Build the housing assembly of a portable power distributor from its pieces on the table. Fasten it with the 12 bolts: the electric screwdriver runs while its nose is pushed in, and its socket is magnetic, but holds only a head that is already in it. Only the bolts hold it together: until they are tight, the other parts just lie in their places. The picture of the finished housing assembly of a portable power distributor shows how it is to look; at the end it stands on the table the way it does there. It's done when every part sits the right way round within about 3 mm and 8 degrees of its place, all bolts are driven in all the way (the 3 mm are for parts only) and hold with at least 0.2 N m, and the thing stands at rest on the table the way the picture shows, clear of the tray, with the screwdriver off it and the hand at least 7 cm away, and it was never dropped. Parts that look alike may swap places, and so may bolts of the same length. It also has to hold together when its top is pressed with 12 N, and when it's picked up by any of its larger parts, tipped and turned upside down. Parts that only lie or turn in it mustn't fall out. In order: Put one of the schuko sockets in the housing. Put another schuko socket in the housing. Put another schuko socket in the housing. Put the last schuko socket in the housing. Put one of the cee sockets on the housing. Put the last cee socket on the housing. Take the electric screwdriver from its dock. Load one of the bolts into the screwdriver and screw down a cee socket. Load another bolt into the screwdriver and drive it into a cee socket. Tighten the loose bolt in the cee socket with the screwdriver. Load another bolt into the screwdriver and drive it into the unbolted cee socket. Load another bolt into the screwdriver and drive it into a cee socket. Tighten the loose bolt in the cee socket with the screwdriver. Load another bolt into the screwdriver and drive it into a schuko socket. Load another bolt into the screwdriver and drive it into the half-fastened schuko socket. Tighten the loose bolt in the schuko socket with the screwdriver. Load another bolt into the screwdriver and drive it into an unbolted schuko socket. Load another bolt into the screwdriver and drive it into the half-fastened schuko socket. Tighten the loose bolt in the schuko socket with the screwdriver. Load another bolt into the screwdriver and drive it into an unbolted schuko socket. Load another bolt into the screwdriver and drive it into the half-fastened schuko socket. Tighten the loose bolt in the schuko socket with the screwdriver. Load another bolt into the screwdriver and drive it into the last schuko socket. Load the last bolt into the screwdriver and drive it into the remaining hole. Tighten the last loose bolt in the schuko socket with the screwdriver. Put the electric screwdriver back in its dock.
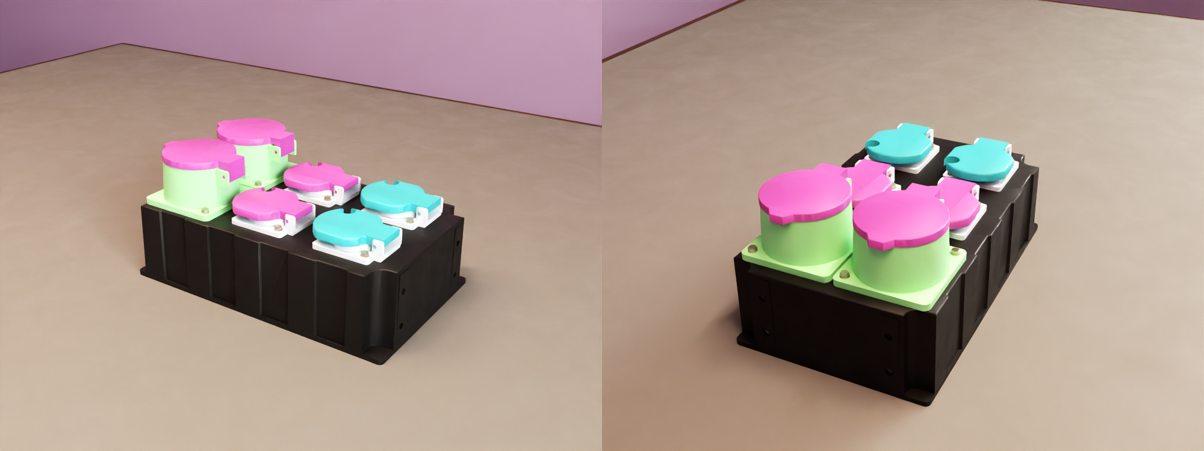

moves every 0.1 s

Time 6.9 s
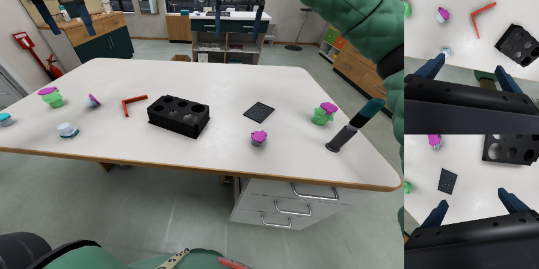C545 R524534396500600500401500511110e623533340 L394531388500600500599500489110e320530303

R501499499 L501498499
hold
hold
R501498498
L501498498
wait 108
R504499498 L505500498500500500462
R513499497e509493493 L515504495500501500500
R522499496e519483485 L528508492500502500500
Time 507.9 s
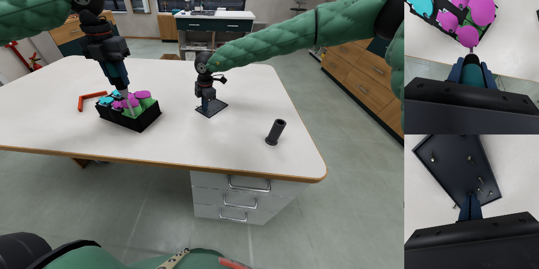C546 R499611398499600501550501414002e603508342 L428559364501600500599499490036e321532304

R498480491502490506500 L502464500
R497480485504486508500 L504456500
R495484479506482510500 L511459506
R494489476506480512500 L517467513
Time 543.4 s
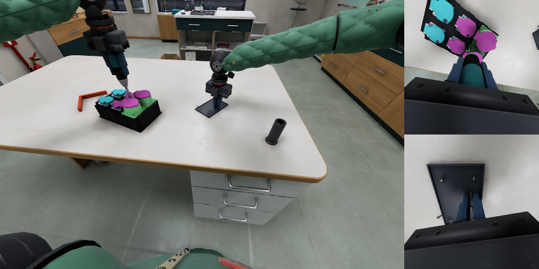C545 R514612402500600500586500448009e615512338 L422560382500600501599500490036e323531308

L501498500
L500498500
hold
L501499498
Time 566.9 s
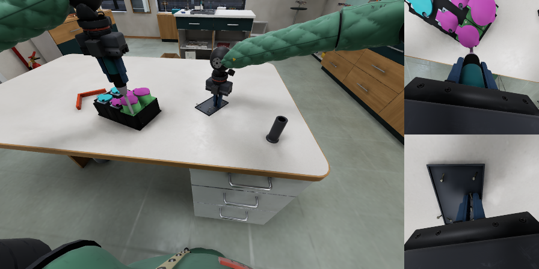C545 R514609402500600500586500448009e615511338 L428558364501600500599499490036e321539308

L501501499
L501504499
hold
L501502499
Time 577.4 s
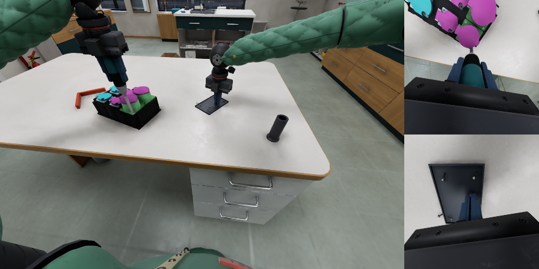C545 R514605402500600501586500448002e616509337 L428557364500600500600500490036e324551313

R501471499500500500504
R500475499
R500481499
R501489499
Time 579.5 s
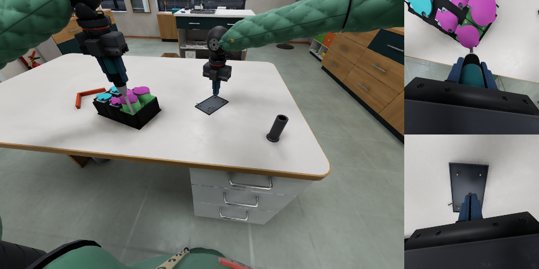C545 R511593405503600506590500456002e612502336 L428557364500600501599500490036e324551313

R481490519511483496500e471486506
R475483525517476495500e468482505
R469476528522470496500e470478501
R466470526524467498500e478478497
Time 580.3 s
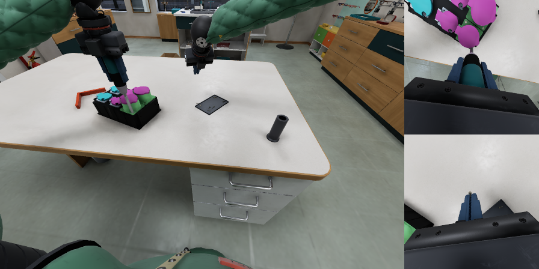C545 R487574423481581556594499534002e600484332 L428557364500600501599500490036e324551314

R474466502520471511500e522510497
R481468500519473513500
R493475499517477514500e541539504
R503481499514481514500e544549505
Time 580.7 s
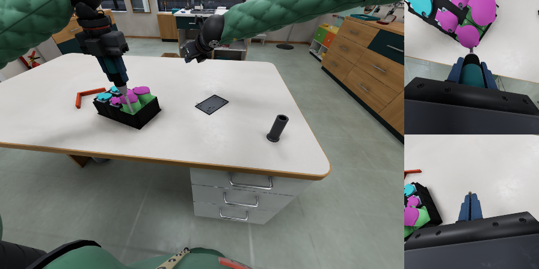C545 R479563424450561561577499564002e613491330 L428557364501600501599500490036e324551314

R508485496513483514500
R509486493512483514500
R508487490510484513500
R508490487507486512500
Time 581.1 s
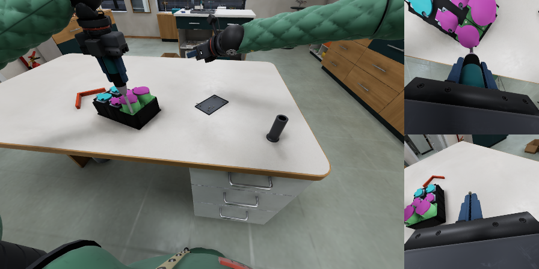C545 R481556422423536553557499582002e628507328 L428557364500600500600500490036e324551313

R508492485506487511500
R508494484505488510500e509506495
R509495484505489509500
R508496484503489508500e508511498
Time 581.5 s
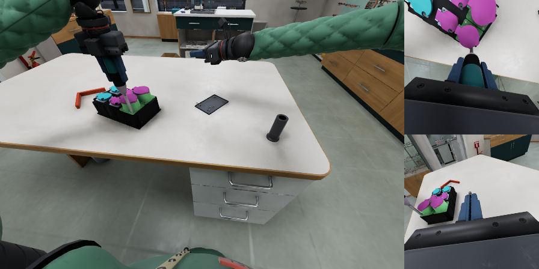C545 R484553416411521541542499591002e635511325 L428557364500600501600500490036e324551314

R508496485503491507500
R507498486502493505500
R505499488501494504500
R503498492501496503500
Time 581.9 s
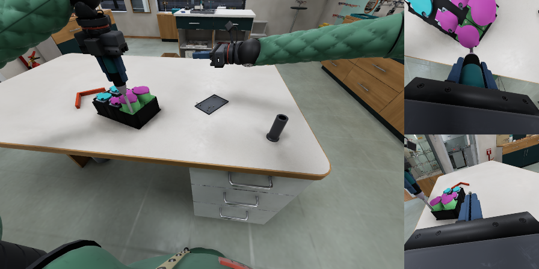C545 R487553411406513532532499595002e639514323 L428557364500600501599500490036e323551313

R502499496501498502500
hold
hold
hold
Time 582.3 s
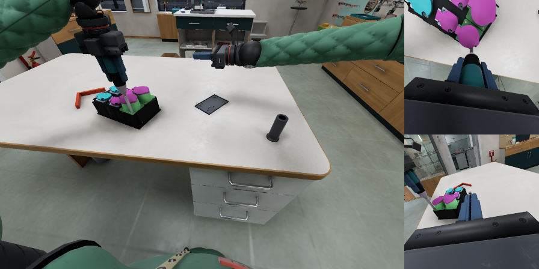C545 R487553410405511529529499596002e640516323 L428557364500600501599500490036e324551313

hold
hold
R501500499
R501509498
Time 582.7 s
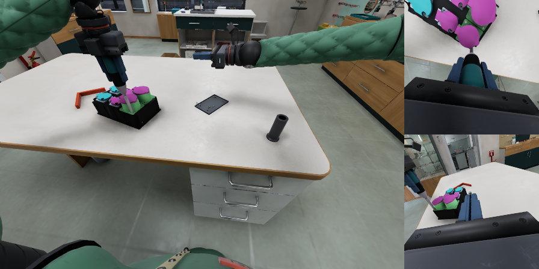C545 R487553410405511529529499596002e640516323 L428557364500600501599500490036e324551314

R501518498
R498523499
R494522500
R489515501
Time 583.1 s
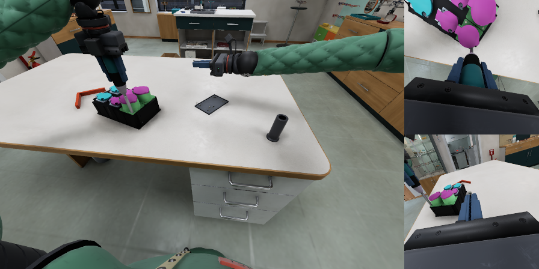C545 R486562410405511529529499596002e640524326 L428557364500600501599500490036e323551314

R486506503
R488501503e487507512
R491499502
R496499500
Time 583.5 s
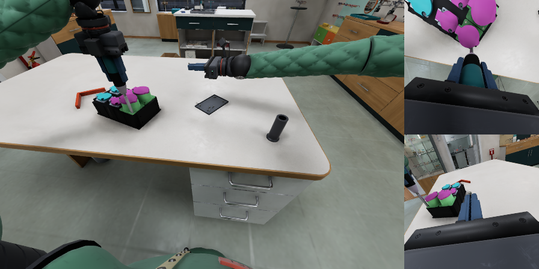C545 R481564411405511529529499596002e637527329 L428557364501600501600499490036e324551313

hold
R501499499
hold
hold
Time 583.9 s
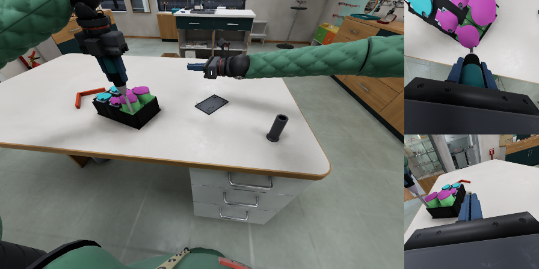C545 R480565412405511529529499596002e636528330 L428557364500600501599500490036e324551313

hold
hold
L501495499e501497501
L501480499e502484502
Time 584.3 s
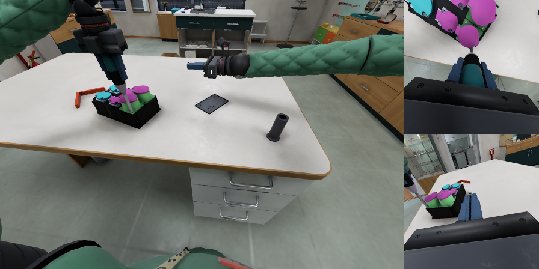C545 R480564412405511529529499596002e636527330 L428556364500600500599500490036e324549313

L502465499e503472502
R501496498500500500500 L503454500e505463503
L507459502e509465506
L514463511e514463512
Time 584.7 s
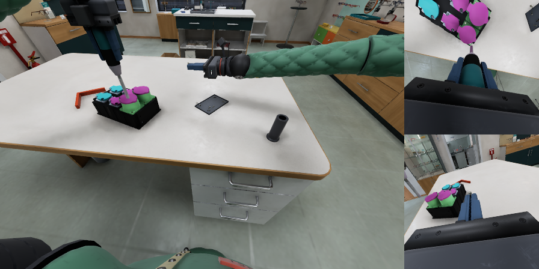C545 R480564411405511529529500596002e637527330 L429541365501600501599499490036e325536314

L522473518e519464517
L529480526e524461520
L533485529e529468524
L537486531
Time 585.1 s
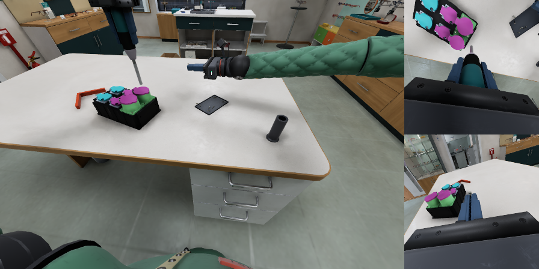C545 R480565412405511529529500596002e636527330 L442532377500600500599500490036e335520321

L537488530e535481531
L537488531e536474527
L537488531
L536489531e539486529
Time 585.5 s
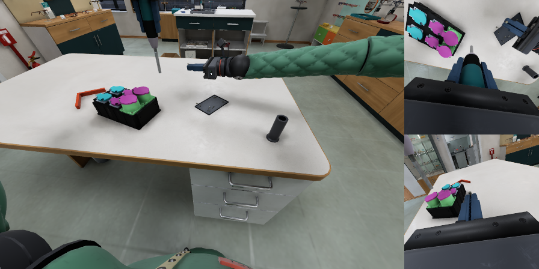C546 R480565411405511529529500596002e636527329 L456529389500600500599500490036e349510332

L536490532
L537489532
L536490529
L533490527e540494523
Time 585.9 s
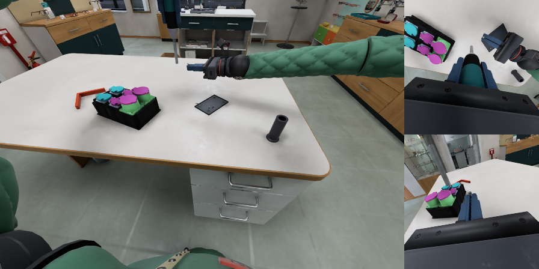C546 R480565411405511529529500596002e636527329 L472525404500600500599500490036e365506342

L528492523
L521496517
L514500510
L507502504
